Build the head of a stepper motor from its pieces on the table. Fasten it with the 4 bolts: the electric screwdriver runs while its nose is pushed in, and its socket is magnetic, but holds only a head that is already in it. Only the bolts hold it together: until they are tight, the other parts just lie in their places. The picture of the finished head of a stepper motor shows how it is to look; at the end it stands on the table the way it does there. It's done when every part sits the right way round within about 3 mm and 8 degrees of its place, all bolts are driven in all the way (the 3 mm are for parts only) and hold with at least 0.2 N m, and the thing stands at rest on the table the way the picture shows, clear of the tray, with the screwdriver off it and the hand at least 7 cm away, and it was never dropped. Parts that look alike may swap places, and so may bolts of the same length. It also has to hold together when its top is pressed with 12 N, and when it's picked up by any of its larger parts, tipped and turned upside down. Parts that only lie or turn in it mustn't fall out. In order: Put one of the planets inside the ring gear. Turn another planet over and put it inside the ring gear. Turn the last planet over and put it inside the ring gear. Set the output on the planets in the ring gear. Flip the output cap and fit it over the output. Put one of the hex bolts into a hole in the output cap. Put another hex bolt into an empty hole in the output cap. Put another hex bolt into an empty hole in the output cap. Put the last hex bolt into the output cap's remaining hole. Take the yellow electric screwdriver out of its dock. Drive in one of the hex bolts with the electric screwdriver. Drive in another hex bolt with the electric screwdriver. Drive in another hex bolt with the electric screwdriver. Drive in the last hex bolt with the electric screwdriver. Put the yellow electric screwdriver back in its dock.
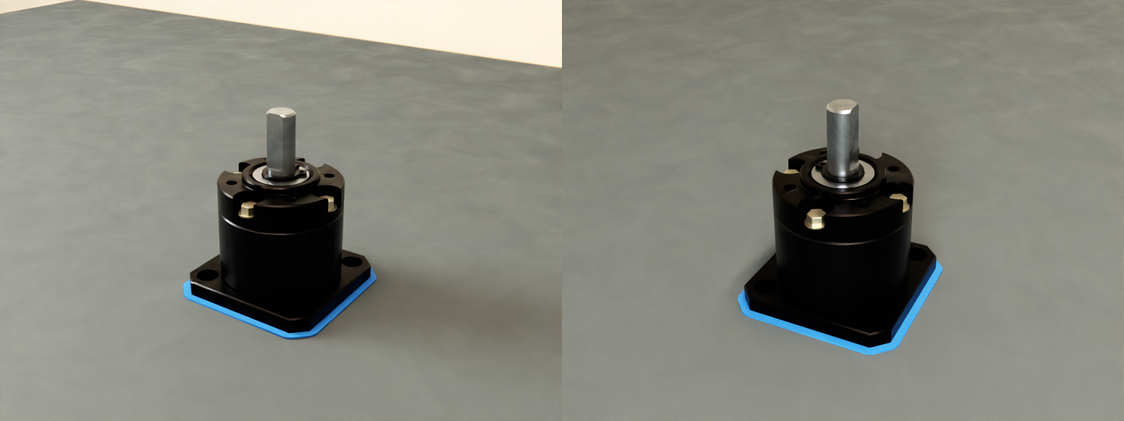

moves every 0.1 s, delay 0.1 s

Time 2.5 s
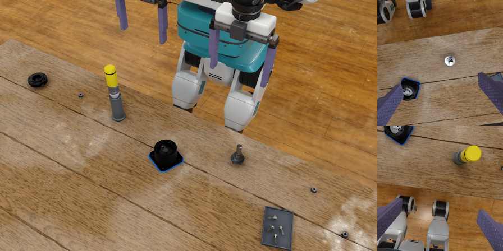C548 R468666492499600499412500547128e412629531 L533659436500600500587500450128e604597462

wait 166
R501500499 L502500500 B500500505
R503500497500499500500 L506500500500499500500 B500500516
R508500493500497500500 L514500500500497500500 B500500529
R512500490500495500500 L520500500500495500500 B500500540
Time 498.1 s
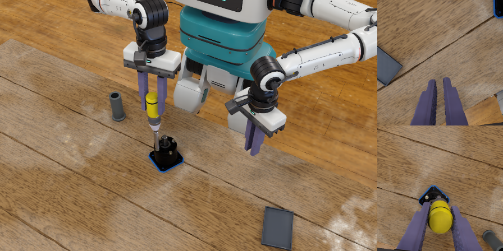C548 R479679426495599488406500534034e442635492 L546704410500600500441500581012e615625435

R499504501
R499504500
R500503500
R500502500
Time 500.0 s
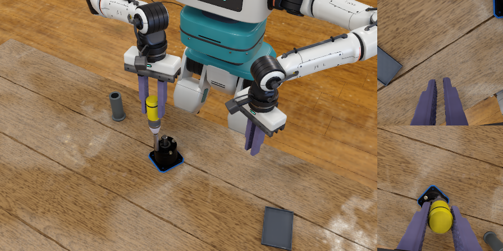C548 R479683426495599488406500534034e441638492 L546704411500600500441500581012e615625435

R500507500
R500507500
R500507500
R500508499
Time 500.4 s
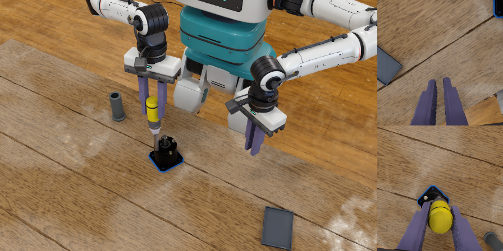C548 R479683427495599488406500534034e441638492 L546704411500600500441500581012e615625435

hold
hold
hold
hold
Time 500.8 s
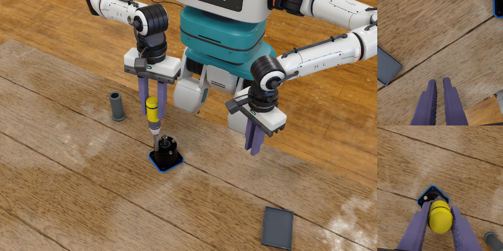C548 R479683426495599488406500534034e441638492 L546704411500600500441500581012e615625435

hold
Re506524497
R500507500
R500508499
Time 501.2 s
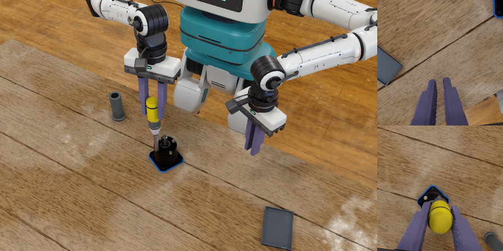C548 R479684426495599488406499534034e442642491 L546704411500600500441500581012e615626435

hold
R500509499
hold
R500509499
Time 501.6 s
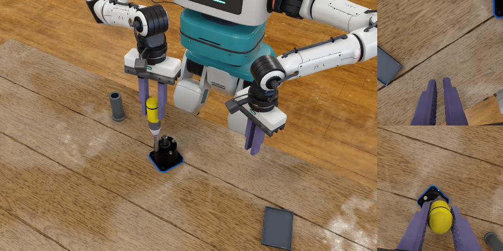C548 R479684426495599488406500534034e443644491 L546704411500600500441500581012e615626435

R500510500
hold
R500509499
hold
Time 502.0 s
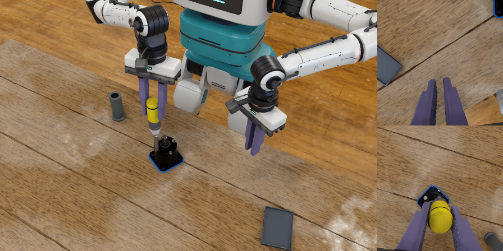C548 R479684427495599488406500534034e442644491 L546704411500600500441500581012e615626435

R500509499
hold
R500509499
R500510499
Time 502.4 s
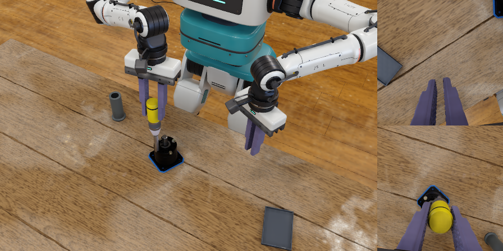C548 R479684426495599488406500534034e443644491 L546704411500600500441500581012e615626435

hold
hold
hold
hold
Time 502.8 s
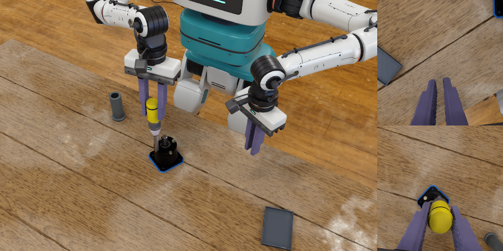C548 R479684427495599488406500534034e442644491 L546704411500600500441500581012e615626435

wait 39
R500509499
R500508499
R500505500e497498502
R500502499 Le500500500
R500498499e498491501
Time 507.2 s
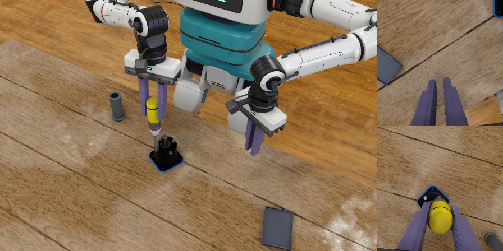C548 R479684427495599488406500534034e442643491 L546704410500600500441500581012e615625435

R500496499 Le500504500
R500493500e498487502
R501490501
R500487503e497486503
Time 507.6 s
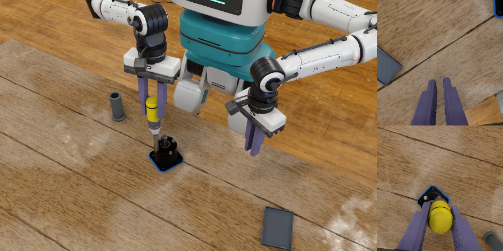C548 R479682426495599488406500534034e442640492 L546704410500600500441500581012e616627435

R500492508
R500496513e489492507
R505498517e489489508
R509498517e492488507 Le499497500
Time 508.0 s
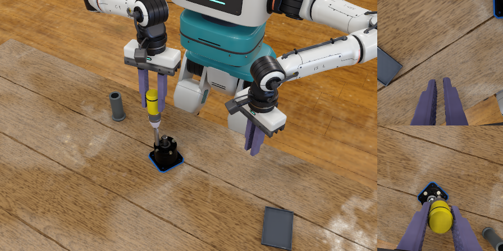C548 R479679430495599487406500534034e439636494 L545704410500600500441500581012e616627435

R514500514e498490503
R518500509
R520499503
R519497498
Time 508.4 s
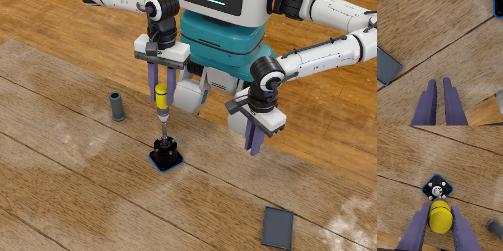C548 R486680436495599488406500534034e438632495 L546704410500600500441500581012e615627436

R513497496
R508498497
hold
hold
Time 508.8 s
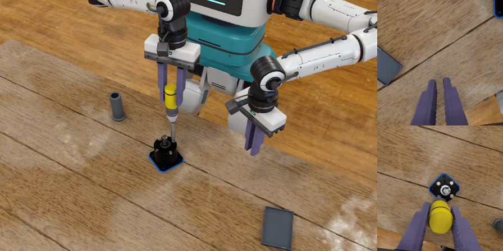C548 R491679435495599488406500534034e442631493 L546704410500600500441500581012e615627436

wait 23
R500499500
hold
hold
hold
hold
hold
hold
hold
hold
R500500500
R499502500
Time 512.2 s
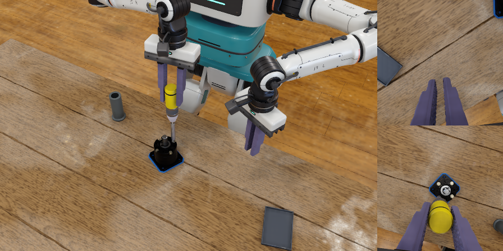C548 R491679435496599488406500534034e442631493 L546704410500600500441500581012e615627435

R499503500
R499504500
R500504501
R500503501
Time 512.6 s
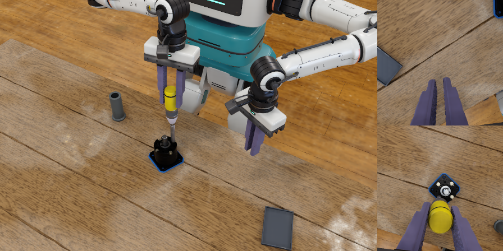C548 R490681434496599488406500534034e442632493 L546704410500600500441500581012e615627435

R500503500
R500504500
hold
hold
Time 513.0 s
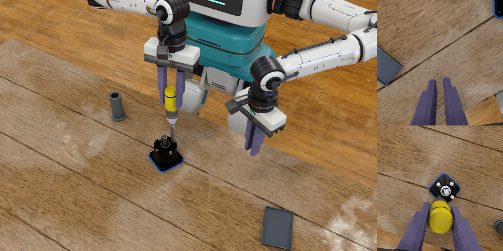C548 R490681435496599488406500534034e442633493 L546704410500600500441500581012e615627435

hold
hold
hold
R500501500
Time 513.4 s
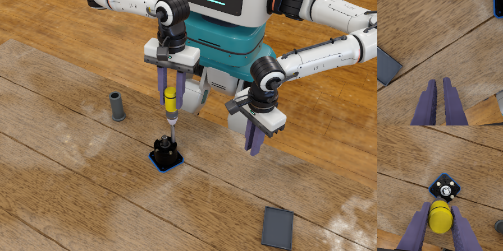C548 R491682435496599488406500534034e442633493 L546704410500600500441500581012e615627435

R499504500
R499506499
R499506499
R500506500
R500506500
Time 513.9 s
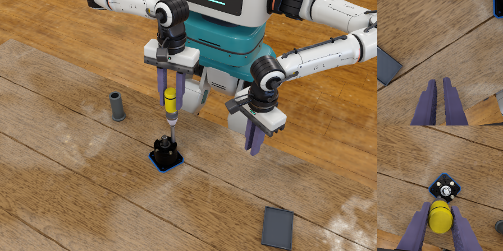C548 R490683435496599488406500534034e441634493 L546704411500600500441500581012e615627435

R499507499
R499507499
R500508499
R500508500
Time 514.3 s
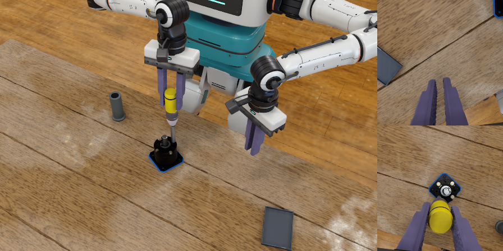C548 R490683435496599488406500534034e441634493 L546704411500600500441500581012e615627435

R499509500
hold
hold
R500508499
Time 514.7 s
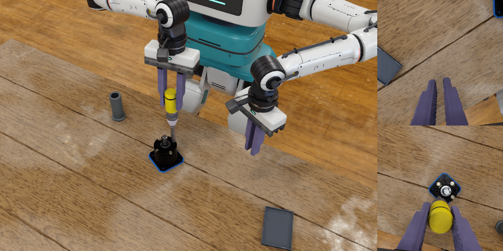C548 R490683435496599488406500534034e441634493 L546704411500600500441500581012e615627435

hold
hold
hold
hold
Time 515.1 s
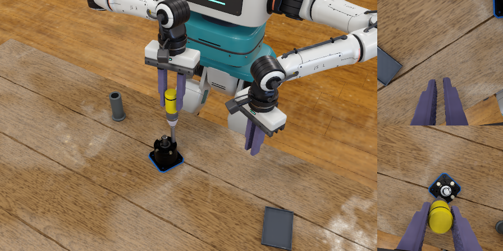C548 R491684435496599488406500534034e441634493 L546704411500600500441500581012e615627435

R499508499
hold
R499508499
R499509499
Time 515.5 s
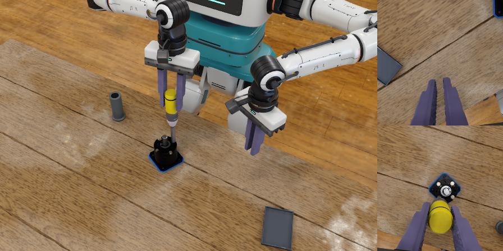C548 R491684435496599488406500534034e441634493 L546704411500600500441500581012e615627435

hold
R500509499
R499509499
R499510500
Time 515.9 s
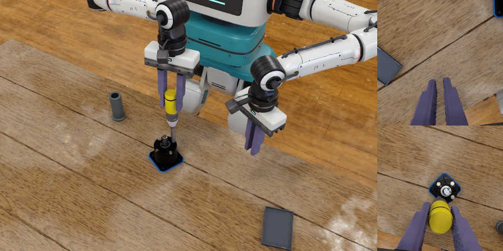C548 R491684435496599488406500534034e441634493 L546704411500600500441500581012e615627435

hold
hold
R499509499
hold
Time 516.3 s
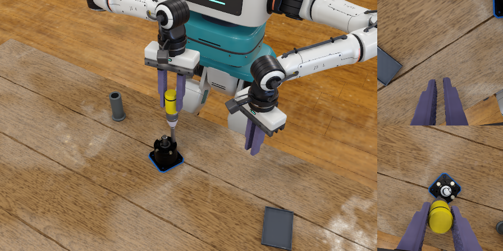C548 R490684435496599488406500534034e441635493 L546704411500600500441500581012e615627435

R500509499
hold
hold
R499509499
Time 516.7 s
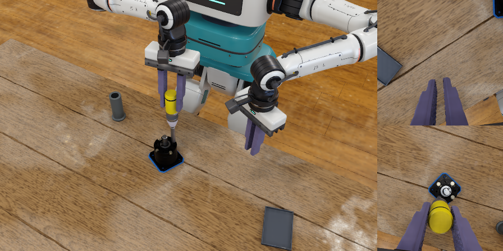C548 R491684435496599488406500534034e441635493 L546704411500600500441500581012e615627436

hold
hold
hold
hold
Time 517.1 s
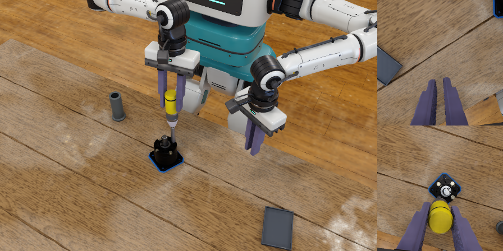C548 R491684435496599488406500534034e441635493 L546704411500600500441500581012e615627435

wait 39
R500507499
R500505499
R499502499
R500499499
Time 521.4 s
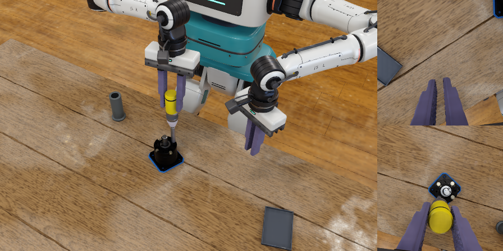C548 R491684435496599488406500534034e441635493 L546704411500600500441500581012e615627435

R500496499
R500494499
R500489500
R500482501
